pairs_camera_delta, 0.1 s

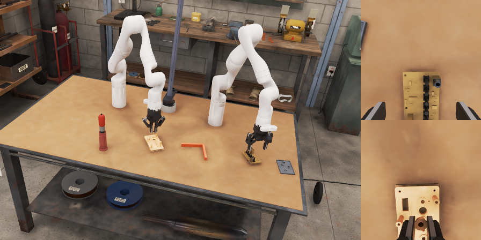R -152 50 1896, -7 85 53, 95 -11 30, 14. L 414 150 1795, -9 90 43, -96 3 -28, 83. Camera 1125, 8 -85 -52

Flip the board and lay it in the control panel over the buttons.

R: position x=+5 y=+12 z=+3 rotation rx=-0.1 ry=-1.1 rz=-1.1 grip=-7 | L: position x=+0 y=+0 z=+0
